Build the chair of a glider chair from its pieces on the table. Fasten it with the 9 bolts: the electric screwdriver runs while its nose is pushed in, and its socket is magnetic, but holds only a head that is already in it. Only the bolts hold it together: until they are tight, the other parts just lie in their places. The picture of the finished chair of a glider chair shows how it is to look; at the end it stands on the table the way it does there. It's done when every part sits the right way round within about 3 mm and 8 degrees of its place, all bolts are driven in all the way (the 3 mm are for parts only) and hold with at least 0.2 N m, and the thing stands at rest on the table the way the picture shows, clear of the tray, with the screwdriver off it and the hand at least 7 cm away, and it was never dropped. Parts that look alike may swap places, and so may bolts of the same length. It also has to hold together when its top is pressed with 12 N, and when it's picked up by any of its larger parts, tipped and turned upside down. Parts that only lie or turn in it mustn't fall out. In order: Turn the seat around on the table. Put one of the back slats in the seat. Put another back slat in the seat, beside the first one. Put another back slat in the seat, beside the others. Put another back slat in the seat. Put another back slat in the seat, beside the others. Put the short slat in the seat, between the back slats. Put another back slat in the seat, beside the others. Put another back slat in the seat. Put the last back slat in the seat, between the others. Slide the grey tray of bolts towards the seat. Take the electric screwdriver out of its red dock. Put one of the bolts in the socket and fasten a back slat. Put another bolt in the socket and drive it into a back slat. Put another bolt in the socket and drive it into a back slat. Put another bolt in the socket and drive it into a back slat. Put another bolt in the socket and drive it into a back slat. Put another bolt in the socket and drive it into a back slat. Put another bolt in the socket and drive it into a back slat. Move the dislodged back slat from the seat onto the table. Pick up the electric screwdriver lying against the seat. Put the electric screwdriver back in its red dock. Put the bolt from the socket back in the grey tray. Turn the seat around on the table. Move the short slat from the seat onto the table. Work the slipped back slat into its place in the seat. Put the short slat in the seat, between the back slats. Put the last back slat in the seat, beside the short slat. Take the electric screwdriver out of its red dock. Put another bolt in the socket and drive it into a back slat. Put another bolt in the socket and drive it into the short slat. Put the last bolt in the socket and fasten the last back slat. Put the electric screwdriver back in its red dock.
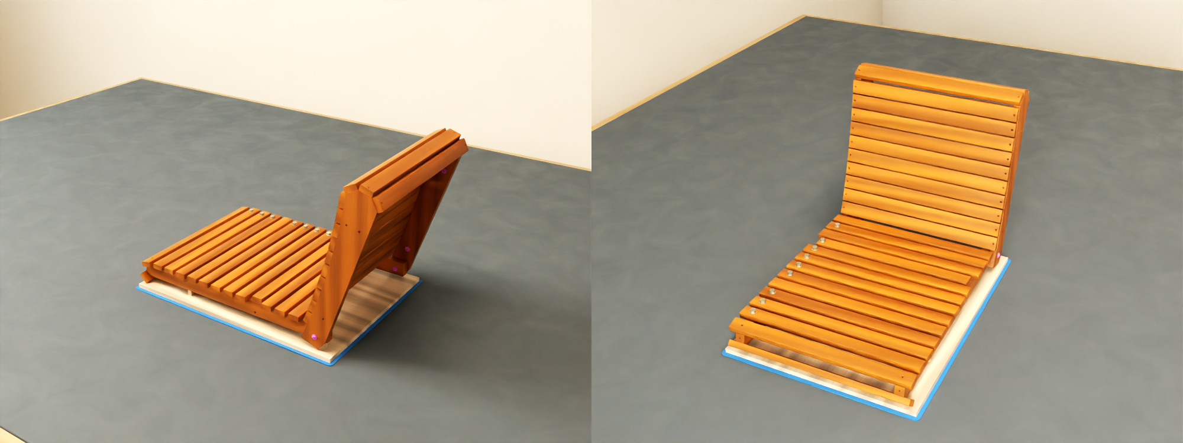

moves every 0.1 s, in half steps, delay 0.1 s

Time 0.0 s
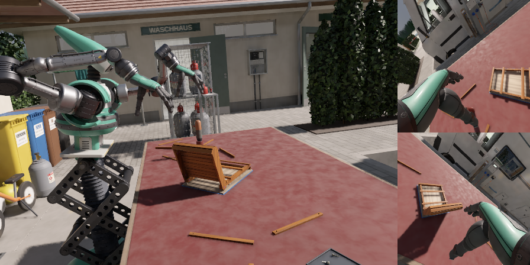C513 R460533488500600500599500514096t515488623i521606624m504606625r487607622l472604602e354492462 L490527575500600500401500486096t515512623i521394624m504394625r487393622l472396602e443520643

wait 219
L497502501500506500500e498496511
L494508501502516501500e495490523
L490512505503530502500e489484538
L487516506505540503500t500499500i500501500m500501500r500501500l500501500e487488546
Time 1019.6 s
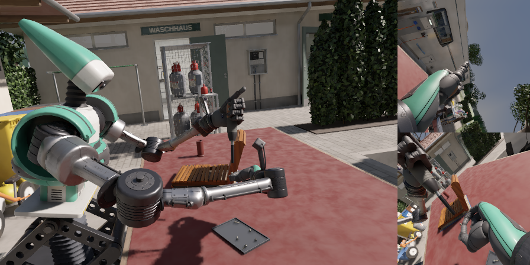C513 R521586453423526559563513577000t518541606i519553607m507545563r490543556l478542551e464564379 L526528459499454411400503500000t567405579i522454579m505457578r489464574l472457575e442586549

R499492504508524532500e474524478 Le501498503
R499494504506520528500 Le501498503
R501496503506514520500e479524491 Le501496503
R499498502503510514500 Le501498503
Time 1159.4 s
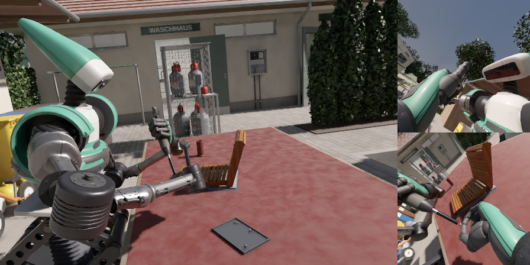C513 R474592470429536560569519570000t518541606i519553608m507545562r490543556l478542551e447553356 L449547486425478437442567546000t566405579i521458576m505458577r489465573l472458575e397610542

R497498498509526487500
R497500498509522487500
R496500499508520488500
hold
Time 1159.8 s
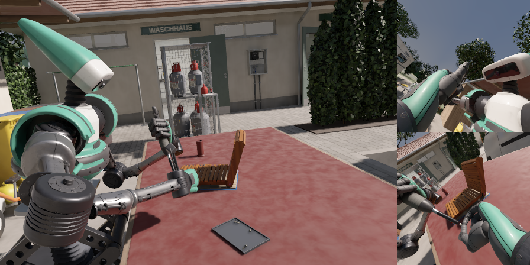C513 R474592471444539573581507559000t518541606i519553608m507545562r490543556l478542551e440552352 L449547486425478437442567546000t566405579i521458576m505458577r489465573l472458575e397610542

hold
R500500500500500500500
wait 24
R499500502502498497500
R499500504510490488500
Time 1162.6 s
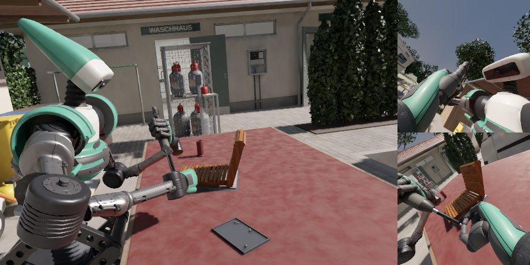C513 R474592471447539575583505556000t518541606i519553608m507545562r490543556l478542551e438552351 L449547486425478437442567546000t566405579i521458576m505458577r489465573l472458575e397610542

R498498506518482480500
R498496506521478475500
R499494504519480479500e498542513
R498494503512488486500
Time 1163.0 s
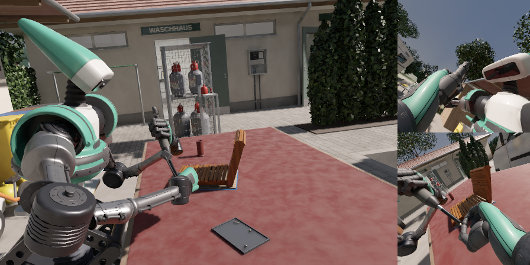C513 R474592472443538573575488565000t518541606i519553608m507545562r490543556l478542551e439556352 L449547486425478437442567546000t566405579i521458576m505458577r489465573l472458575e397610542

R497494501
R497494501
R498494503e497510501
R499498504
